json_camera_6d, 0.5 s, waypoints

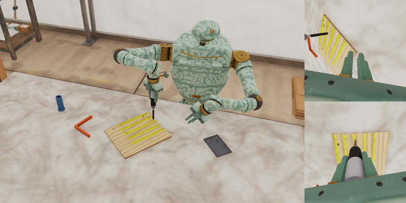R 7 -18 1719, 1 79 62, 69 44 -57, 30. L 206 106 1692, -58 47 67, 62 78 -1, 11. Base. Camera 1240, 0 -79 -61
{"right": {"position": [0.007, -0.018, 1.719], "rotation": [0.723, -0.432, 0.538, 0.690, 0.443, -0.572], "gripper": 0.030}, "left": {"position": [0.206, 0.106, 1.692], "rotation": [0.527, -0.414, 0.743, 0.625, 0.781, -0.008], "gripper": 0.011}, "base": [0.000, 0.000, 0.000]}

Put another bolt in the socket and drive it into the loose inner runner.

{"right": {"position": [0.007, -0.016, 1.721], "rotation": [0.723, -0.432, 0.539, 0.691, 0.444, -0.571], "gripper": 0.021}, "left": {"position": [0.247, 0.123, 1.693], "rotation": [0.908, 0.268, 0.321, 0.007, 0.757, -0.653], "gripper": 0.011}, "base": [0.000, 0.000, 0.000]}
